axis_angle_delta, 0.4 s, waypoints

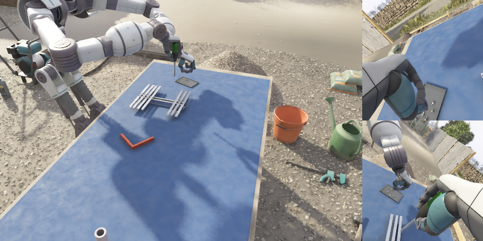R 747 -24 328, 13 13 -98, 33 93 17, 21, tips 22 38 153, 34 78 155, 9 81 154. L 752 254 98, 0 3 -100, -88 -47 -2, 0, tips 24 -49 133, 28 -64 136, 9 -54 84. Base. Camera 1220 -1434 968, -23 77 -59, 95 30 2

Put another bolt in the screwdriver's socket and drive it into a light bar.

right position: 0.2 1.9 0.4; rotation: 0.01 0.00 1.00 6.3; gripper: 0.6; thumb: 0.3 2.2 -0.7; index: -0.2 -1.2 -0.4; middle: -0.1 -1.1 -0.5
left position: 0.0 -1.8 1.9; rotation: 0.43 -0.28 -0.86 25.5; thumb: 0.0 -0.5 -0.2; index: 0.0 0.3 -0.1; middle: 0.0 0.0 0.0
base: 0.0 0.0 0.0
